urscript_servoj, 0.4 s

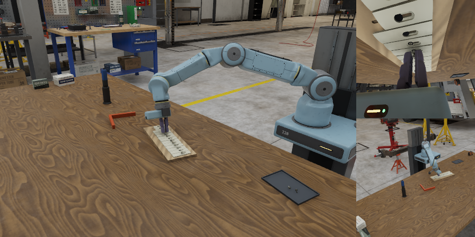R joints 44 68 21 52 -23 81 -133, 637 -347 35, 11 33 -94, -96 26 -2, 6. Torso joints 455. Base. Camera 1273 510 551, -58 -71 -40, -77 63 0
servoj([0.7731, 1.1818, 0.3648, 0.9035, -0.4065, 1.4051, -2.3166])
rq_move(234)
set_torso([0.455])
set_base([0.000, 0.000, 0.0000])

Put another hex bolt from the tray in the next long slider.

servoj([0.7732, 1.1869, 0.3650, 0.9043, -0.4049, 1.3980, -2.3152])
rq_move(243)
